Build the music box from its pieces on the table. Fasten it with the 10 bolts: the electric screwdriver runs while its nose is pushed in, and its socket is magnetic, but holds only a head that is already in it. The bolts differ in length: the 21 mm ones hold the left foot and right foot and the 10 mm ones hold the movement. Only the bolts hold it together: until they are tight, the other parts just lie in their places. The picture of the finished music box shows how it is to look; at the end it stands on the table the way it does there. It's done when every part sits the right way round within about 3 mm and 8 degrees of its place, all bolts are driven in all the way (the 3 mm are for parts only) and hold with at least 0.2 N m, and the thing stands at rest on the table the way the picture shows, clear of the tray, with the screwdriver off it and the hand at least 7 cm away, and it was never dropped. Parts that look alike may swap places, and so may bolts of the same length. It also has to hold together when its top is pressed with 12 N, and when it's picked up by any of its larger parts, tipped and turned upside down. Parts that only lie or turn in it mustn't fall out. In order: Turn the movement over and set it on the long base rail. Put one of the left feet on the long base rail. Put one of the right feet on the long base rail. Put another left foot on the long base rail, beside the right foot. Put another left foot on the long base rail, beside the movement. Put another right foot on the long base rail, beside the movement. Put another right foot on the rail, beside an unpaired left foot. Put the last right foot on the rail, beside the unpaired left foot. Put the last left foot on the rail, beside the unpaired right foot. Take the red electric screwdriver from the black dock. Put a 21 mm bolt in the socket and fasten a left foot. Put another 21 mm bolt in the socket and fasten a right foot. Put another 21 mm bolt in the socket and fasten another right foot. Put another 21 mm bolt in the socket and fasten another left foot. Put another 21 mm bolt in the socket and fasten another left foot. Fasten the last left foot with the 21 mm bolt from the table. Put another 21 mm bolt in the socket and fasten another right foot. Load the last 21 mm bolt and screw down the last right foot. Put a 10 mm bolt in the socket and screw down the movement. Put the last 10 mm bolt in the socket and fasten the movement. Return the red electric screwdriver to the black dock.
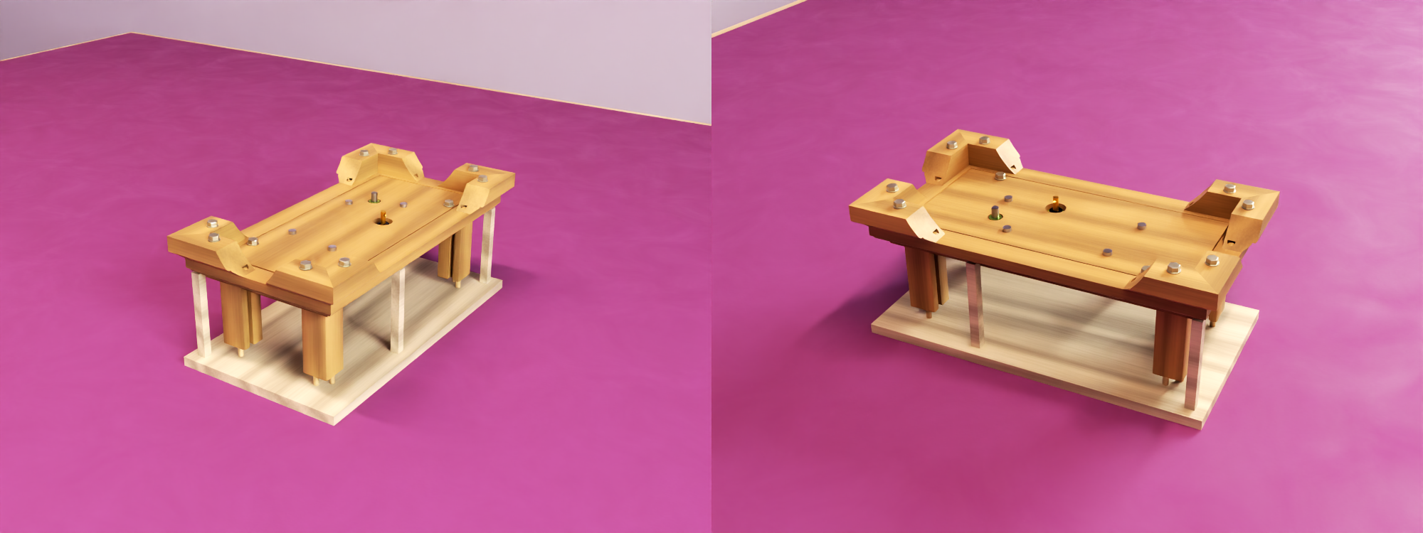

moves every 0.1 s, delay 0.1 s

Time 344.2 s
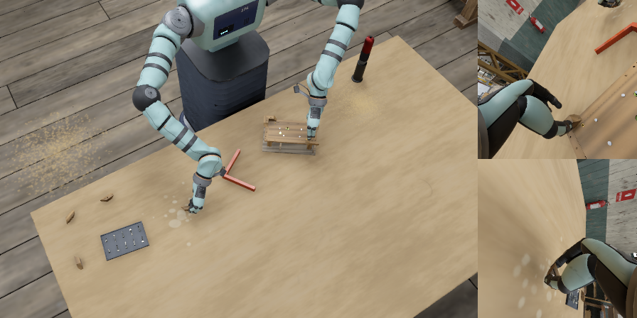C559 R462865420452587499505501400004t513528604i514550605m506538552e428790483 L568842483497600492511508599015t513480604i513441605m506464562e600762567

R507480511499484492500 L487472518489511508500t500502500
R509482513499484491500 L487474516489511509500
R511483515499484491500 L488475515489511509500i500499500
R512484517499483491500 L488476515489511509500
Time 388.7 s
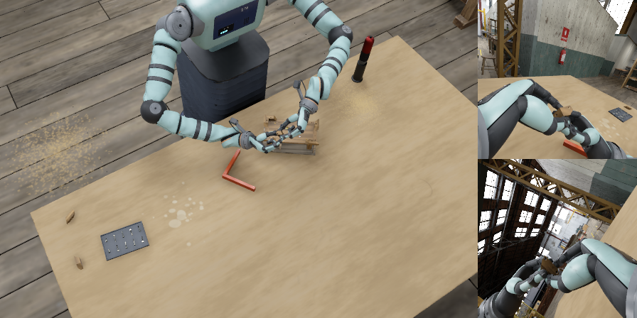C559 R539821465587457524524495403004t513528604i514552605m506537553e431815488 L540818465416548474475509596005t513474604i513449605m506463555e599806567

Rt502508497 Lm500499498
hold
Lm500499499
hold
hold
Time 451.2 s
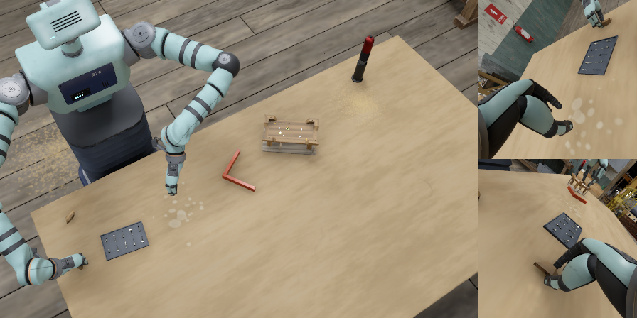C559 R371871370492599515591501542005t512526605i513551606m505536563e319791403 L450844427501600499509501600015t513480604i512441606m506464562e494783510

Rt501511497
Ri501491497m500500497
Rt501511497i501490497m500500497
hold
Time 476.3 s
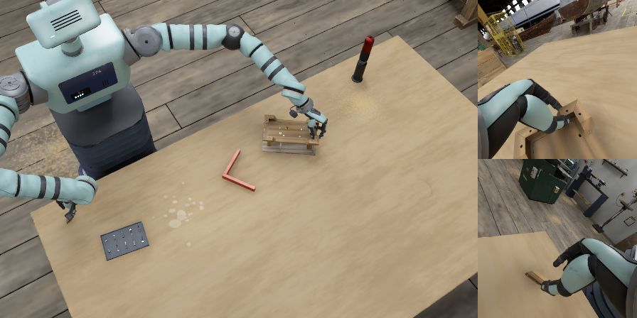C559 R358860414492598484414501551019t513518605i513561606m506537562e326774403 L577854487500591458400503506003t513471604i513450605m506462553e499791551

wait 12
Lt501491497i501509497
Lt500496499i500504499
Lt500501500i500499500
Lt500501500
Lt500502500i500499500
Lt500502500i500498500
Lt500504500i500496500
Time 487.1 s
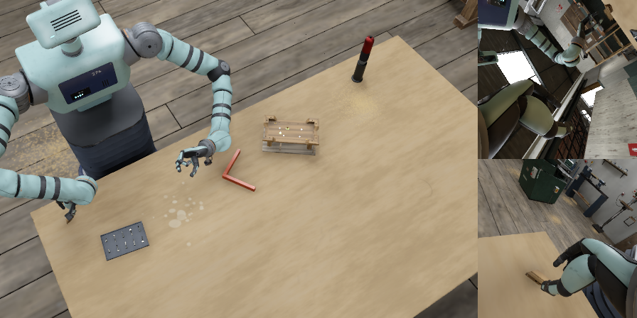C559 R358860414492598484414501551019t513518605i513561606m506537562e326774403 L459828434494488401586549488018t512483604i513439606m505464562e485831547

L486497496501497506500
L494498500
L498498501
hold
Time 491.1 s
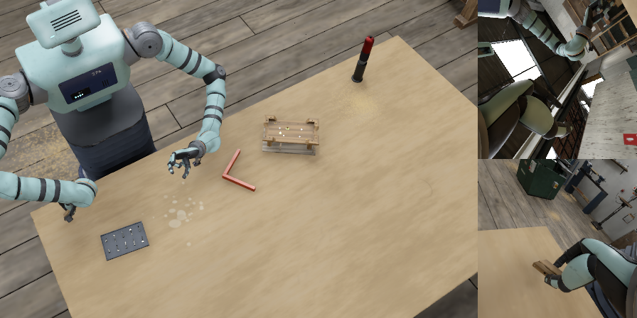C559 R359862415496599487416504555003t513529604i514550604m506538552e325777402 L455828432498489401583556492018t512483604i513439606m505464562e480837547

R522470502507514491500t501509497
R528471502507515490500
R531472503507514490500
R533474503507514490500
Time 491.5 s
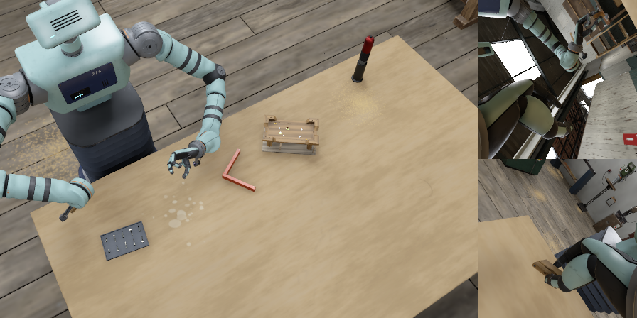C559 R370850416508600496431508572003t513529604i514550604m506538552e320773403 L455828432498489401583556492018t512483604i513439606m505464562e480837547

R536475503507514490500
R537475503507515490500
R538476504507515490500
R539478503507514490500
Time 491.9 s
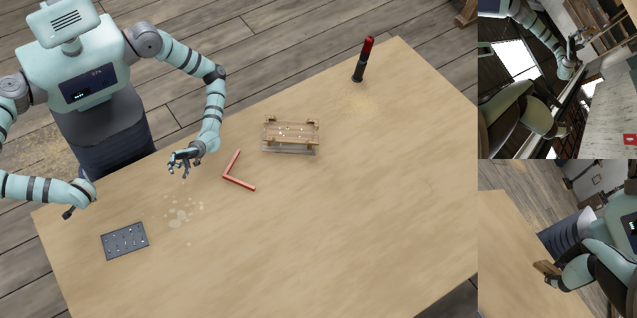C559 R386839417522597503450509586003t513529604i514550604m506538552e321773403 L455828432498489401583556492018t512483604i513439606m505464562e480837547

R540479502507514490500
R541480504508515490500
R541480505507515489500
R541480505507515489500
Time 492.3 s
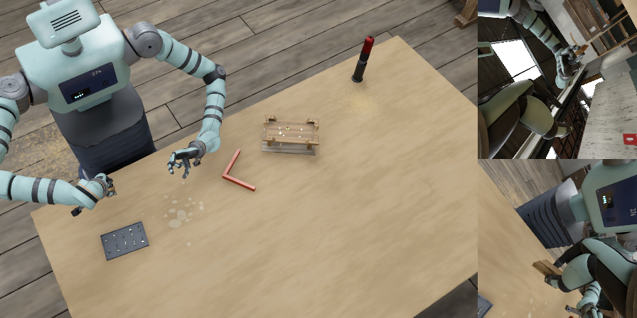C559 R405830418537593507471504595003t513529604i514550604m506538552e326776402 L455828432498489401583556492018t512483604i513439606m505464562e480837547

R541482506507514490500
R541484507507514490500
R542486506507515489500
R541489505507515489500
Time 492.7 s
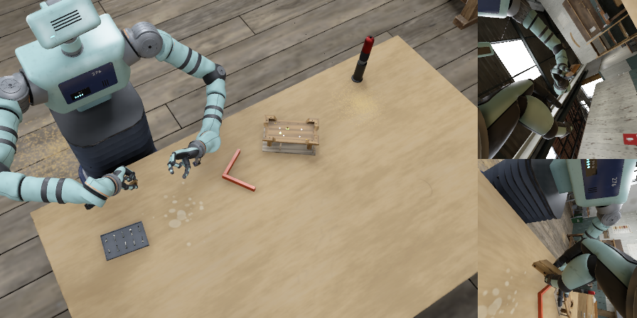C559 R424822420552585507492497600003t513529604i514550604m506538552e333780403 L455828432498489401583556492018t512483604i513439606m505464562e480837547

R539491505507515489500
R538493505507515489500
R536497505506515490500
R533503504506515490500
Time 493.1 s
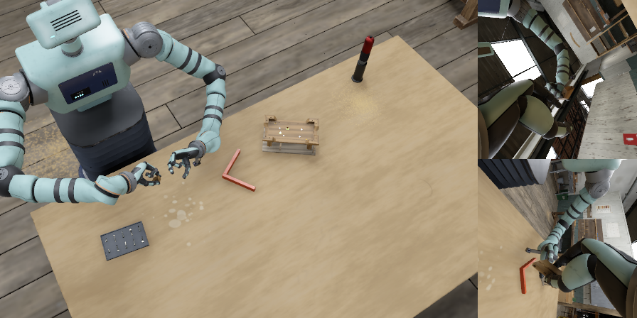C559 R442818421565576503513485598003t513529604i514550604m506538552e340787404 L455828432498489401583556492018t512483604i513439606m505464562e480837547

R529508503506513491500
R523512502503508494500
R516513502
R508509502
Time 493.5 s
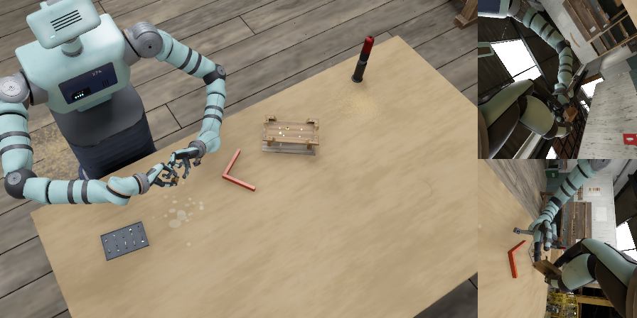C559 R454822422572569497525477594003t513529604i514550604m506538552e345794406 L455828432498489401583556492018t512483604i513439606m505464562e480837547

hold
hold
hold
hold
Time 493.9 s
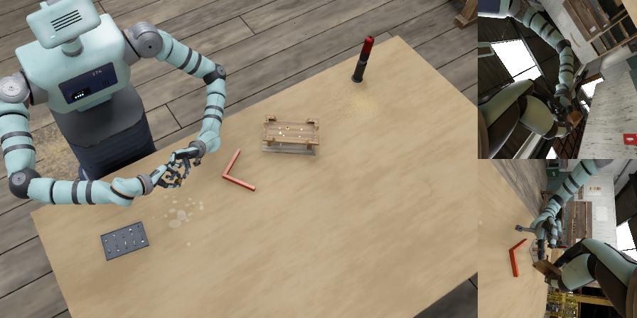C559 R456824422573569497525477594003t513529604i514550604m506538552e348796407 L455828432498489401583556492018t512483604i513439606m505464562e480837547

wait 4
L499498499t500499500i500501500
L500498495500502497500
Rt502509497 L500499492500504495500
L500498491500504496500t500499500i500501500
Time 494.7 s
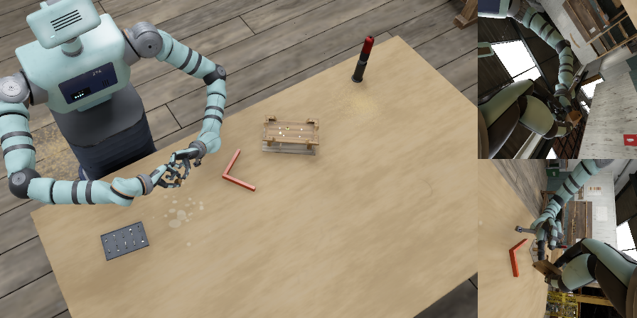C559 R456824422573569497525478594003t513529604i514550604m506538552e348796407 L455828431497489401584554491018t513482604i513439606m505464562e481836545

L500497491500502497500
Rt501509497 L499498491
L498498492
hold
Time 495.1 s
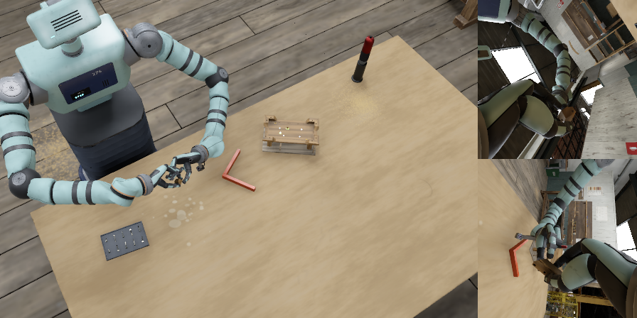C559 R456824422573569497525478594003t514529604i514550604m506538552e348796407 L455827427493488401586550488017t513481604i513440606m505464562e483834540

hold
Li500502500
Lt500494500i500508500
Rt500509497 Lt500489500i501511500
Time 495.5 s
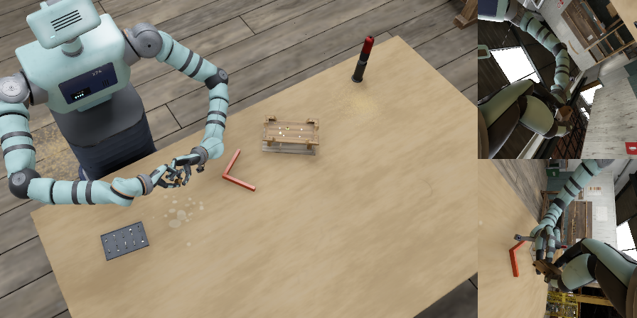C559 R456824422573569497525478594003t514529604i514550604m506538552e348796407 L455827426493489401586550488016t513481604i513441606m505464562e483834539

Lt500496500i500505499m500500499
Lt501491498i501509497m500500498
Lt501490497i502511496m500500497
Li502509497
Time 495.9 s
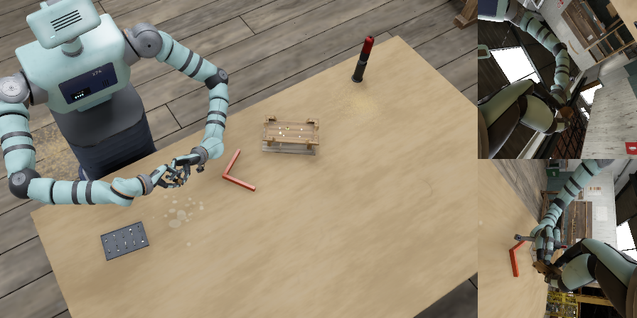C559 R456824422573569497525478594003t514529604i514551604m506538552e348796407 L455827426493489401586550488005t513474604i513449605m505464561e483834539

Lt501490497i502510497m500500497
hold
Lm500500497
R499498500 Li501510497
Lm500500497
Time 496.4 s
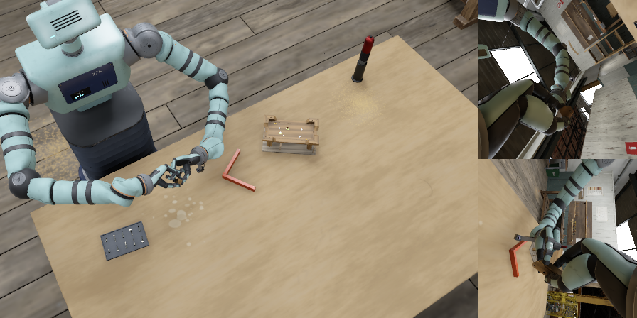C559 R456824422573569497525478594003t514529604i514551604m506538552e347796407 L455827426493489401586550488005t513473604i514449605m505464558e483834539

hold
Lm500500498
Lm500499498
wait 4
Rt500508497
hold
hold
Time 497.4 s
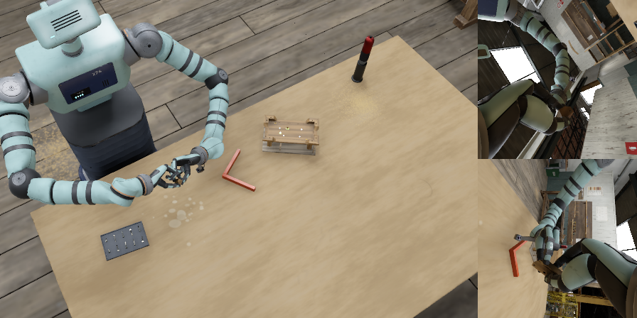C559 R456824422573569497525478594003t514529604i514550604m506538552e348796407 L455827426493489401586550488005t513474604i514449605m505463553e483834539

Rt500507498i501492498
Rt500503499i500497499
Rt500499500i500501500
Rt500499500
Rt500498500i500502500
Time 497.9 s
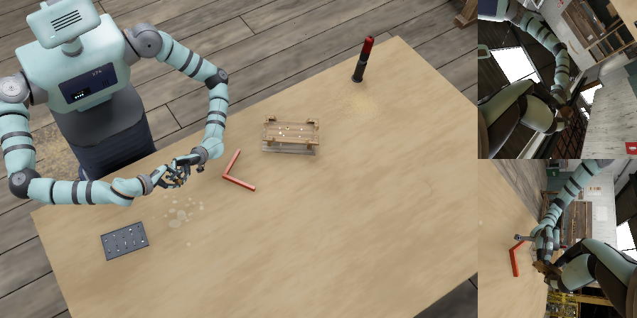C559 R456824422573569497525478594005t514528604i513552605m506538552e348796407 L455827426493489401586550488005t513474604i514449605m505463553e483834539

Rt500498500i500502500
Rt500495500i500504500
Rt500494500i500505500m500499504
Rt499495500m500498506
Rm499499507
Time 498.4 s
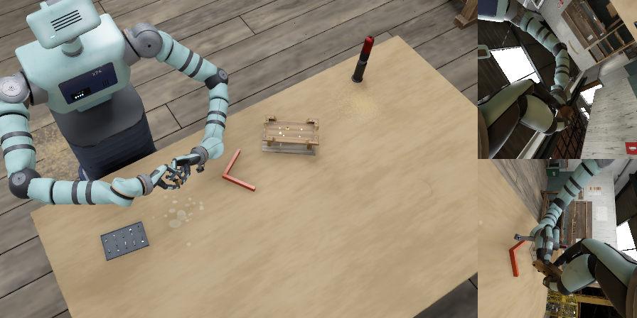C559 R456824422573569497525478594011t514523604i514556605m506538553e348796407 L455827426493489401586550488005t513473604i514449605m505463553e483834539

R498498501i499501501m499500506
R494494501t499499501
R489490501m500500502 L499498501
R487488501m500500501 L500498508501501499500
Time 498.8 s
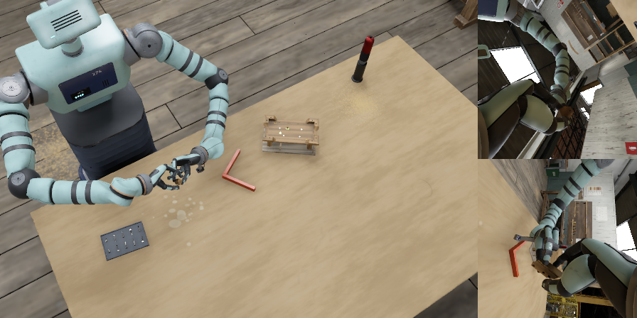C559 R455823422573569497525478594015t513520604i513559606m505537561e347796407 L455828426493489401586550488005t513473604i514449605m505463553e483834539

R488488500 L502499518503501498500
R492492500m500500501 L510501527508502496500
L518501533513503494500
L525500536515504493500
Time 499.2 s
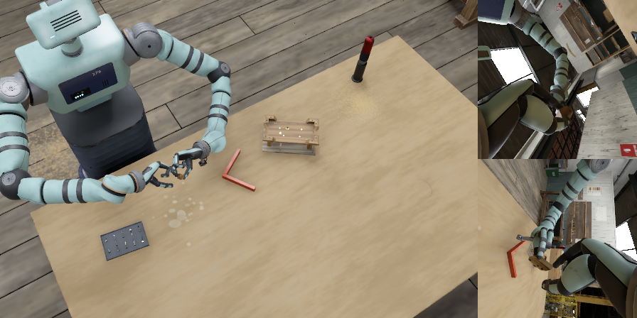C559 R451819422573568497525478594015t512520605i513559606m505536562e342793405 L457828433491495401587548490005t513473604i514449605m505463553e486829546

L531500536515505492500
L535500536515505492500t502490497
L536500535516504493500
R498498501 L537500533516504492500
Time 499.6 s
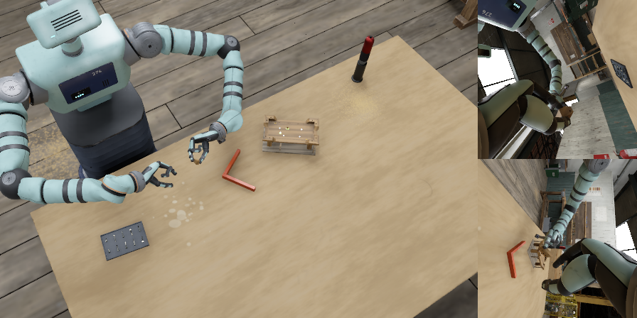C559 R451819422573569497525478594015t512520605i513559606m505536562e342793405 L471830449486519403592539494005t513473604i514449605m505463553e494808559

L537500531515504492500
L538500531515504492500
L539499531516504492500t500491497
L540500531516504492500
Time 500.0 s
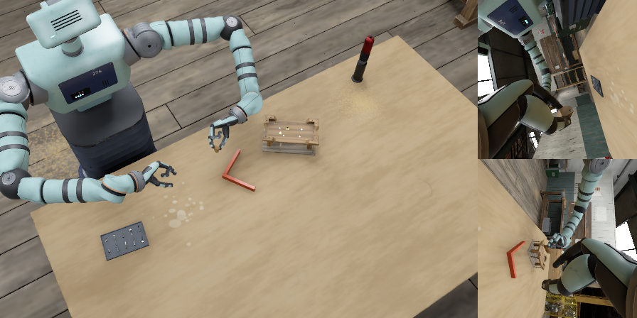C559 R451819422573569497525478594015t512520605i513559606m505536562e342793405 L487831463484543411596529497005t514473604i514449605m505463553e496791564

L539501529516504493500
L538503529517504492500
L537505529517504492500i501509497
L537507527517503492500
